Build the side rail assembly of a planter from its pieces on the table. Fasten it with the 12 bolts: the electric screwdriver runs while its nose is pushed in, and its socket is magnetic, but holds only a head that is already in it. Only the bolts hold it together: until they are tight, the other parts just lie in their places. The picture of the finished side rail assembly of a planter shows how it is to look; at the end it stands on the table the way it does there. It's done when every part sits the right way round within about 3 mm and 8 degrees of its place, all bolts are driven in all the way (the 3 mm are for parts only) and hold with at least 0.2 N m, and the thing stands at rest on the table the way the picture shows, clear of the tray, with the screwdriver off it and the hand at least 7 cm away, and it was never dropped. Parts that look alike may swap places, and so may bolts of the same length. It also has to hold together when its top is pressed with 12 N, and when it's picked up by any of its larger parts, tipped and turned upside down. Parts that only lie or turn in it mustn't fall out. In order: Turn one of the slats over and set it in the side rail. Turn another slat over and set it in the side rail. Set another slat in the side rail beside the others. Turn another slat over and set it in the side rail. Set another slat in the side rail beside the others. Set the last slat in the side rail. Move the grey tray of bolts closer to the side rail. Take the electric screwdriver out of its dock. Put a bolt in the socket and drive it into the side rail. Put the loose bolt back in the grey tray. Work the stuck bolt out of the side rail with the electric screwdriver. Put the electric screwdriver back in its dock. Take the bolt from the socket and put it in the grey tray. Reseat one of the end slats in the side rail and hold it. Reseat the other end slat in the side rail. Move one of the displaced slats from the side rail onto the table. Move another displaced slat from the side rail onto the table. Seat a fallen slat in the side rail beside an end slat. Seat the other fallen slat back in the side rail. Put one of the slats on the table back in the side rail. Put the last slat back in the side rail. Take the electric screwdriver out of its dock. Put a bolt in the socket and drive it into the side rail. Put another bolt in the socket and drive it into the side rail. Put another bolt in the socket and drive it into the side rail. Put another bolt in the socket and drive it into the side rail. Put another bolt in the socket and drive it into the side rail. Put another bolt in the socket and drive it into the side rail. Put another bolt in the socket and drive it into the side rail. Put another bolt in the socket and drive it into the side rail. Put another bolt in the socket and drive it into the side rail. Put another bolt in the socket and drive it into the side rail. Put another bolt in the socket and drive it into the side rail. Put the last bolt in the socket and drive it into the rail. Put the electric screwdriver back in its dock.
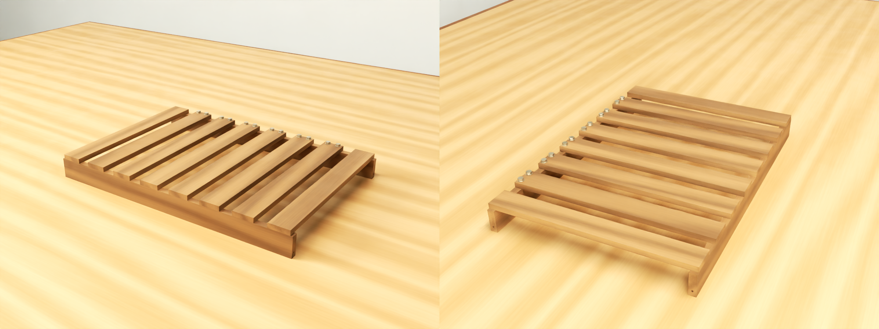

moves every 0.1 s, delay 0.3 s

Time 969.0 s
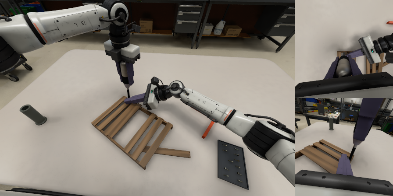C548 R471618347412545515517501599000e578576279 L476591353501600501586499449036e418526304 E506548

hold
hold
hold
hold
hold
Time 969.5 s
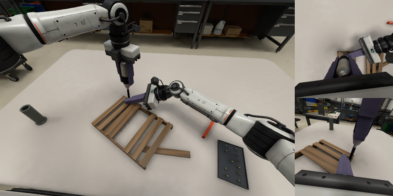C548 R471618347412545515517501599000e578576279 L476591353501600501586499450036e418526304 E506548

hold
hold
hold
hold
hold
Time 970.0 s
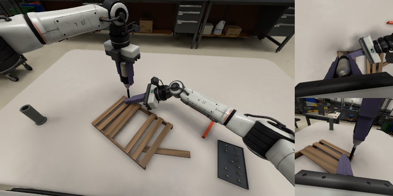C548 R471618347412545515517501599000e578576279 L476591353501600501586499450036e418526304 E506548

hold
hold
hold
hold
hold
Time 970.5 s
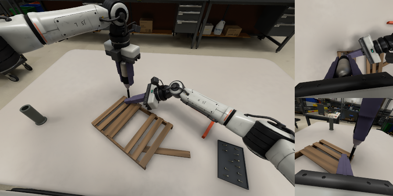C548 R471618347412545515517501599000e578576279 L476591353501600501586499450036e418526304 E506548

hold
hold
hold
hold
hold
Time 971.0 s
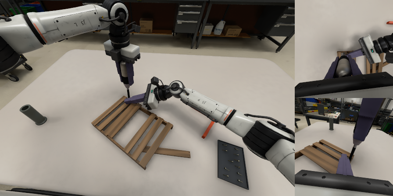C548 R471618347412545515517501599000e578576279 L476591353501600501586499450036e418526304 E506548

hold
hold
hold
hold
hold
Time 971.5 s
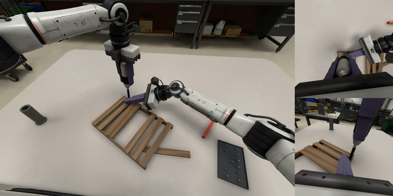C548 R471618347412545515517501599000e578576279 L476591353501600501586499449036e418526304 E506548

hold
R500504500
R500505500
hold
R501506499
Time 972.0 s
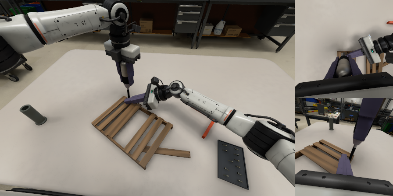C548 R471618347412545515517501599000e578576279 L476591353501600501586499449036e418526304 E506548

R501507499
hold
hold
hold
hold
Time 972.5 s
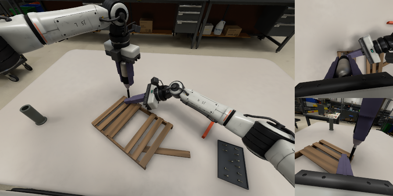C548 R471618347412544515517501599000e577577279 L476591353501600501586499450036e418526304 E506548

hold
hold
hold
hold
hold
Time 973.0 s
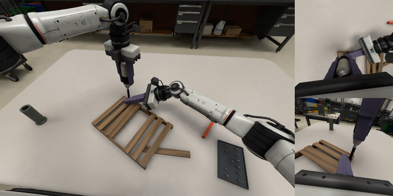C548 R471618347412544515517501599000e577577279 L476591353501600501586499449036e418526304 E506548

hold
hold
hold
hold
hold
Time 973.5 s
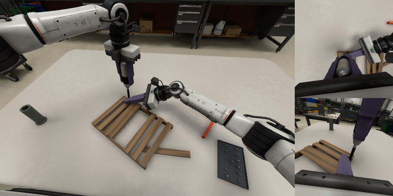C548 R471618347412544515517501599000e577577279 L476591353501600501586499450036e418526304 E506548

hold
hold
hold
hold
hold
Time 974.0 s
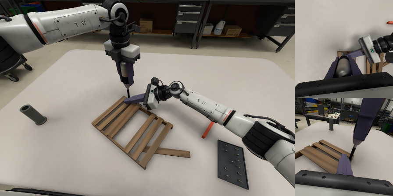C548 R471618347412544515517501599000e577577279 L476591353501600501586499450036e418526304 E506548

hold
hold
hold
hold
hold
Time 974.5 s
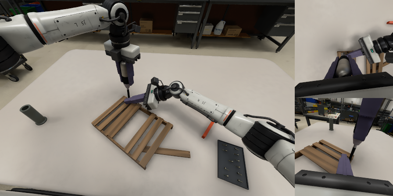C548 R471618347412544515517501599000e577577279 L476591353501600501586499450036e418526304 E506548

hold
hold
L500499500
L500498500
L500497500
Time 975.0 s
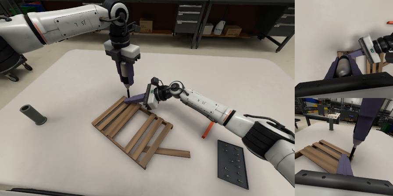C548 R471618347412544515517501599000e577577279 L476591353501600501586499450036e418526304 E506548

hold
L500496500
hold
hold
hold
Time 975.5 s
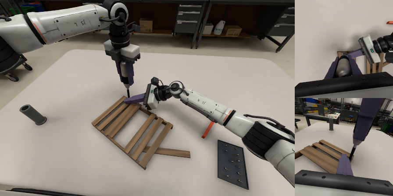C548 R471618347412544515517501599000e577577279 L476591353501600501586499449036e418526304 E506548

hold
hold
hold
hold
L501496500
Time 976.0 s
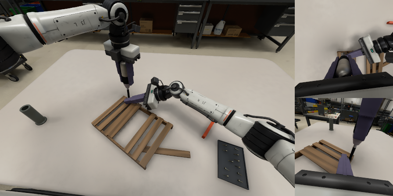C548 R471618347412544515517501599000e577577279 L475591353501600501586499450036e418526304 E506548

hold
hold
hold
hold
hold
